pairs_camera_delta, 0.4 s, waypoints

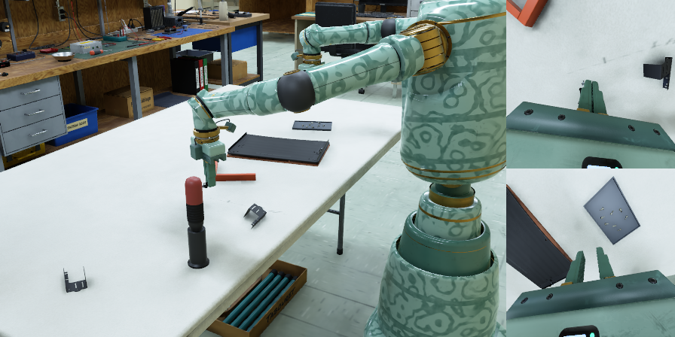R 210 -263 1939, 2 92 38, 60 -32 74, 23. L -114 35 1446, 4 92 39, 54 31 -79, 1. Base. Camera 648, -2 -92 -38

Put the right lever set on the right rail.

R: position x=-4 y=+3 z=-12 rotation rx=-3.7 ry=+9.8 rz=+5.7 grip=+3 | L: position x=+15 y=-14 z=+21 rotation rx=+3.2 ry=+2.5 rz=+2.1 grip=-1 | base forward=+0 left=+0 turn_left=+0.0
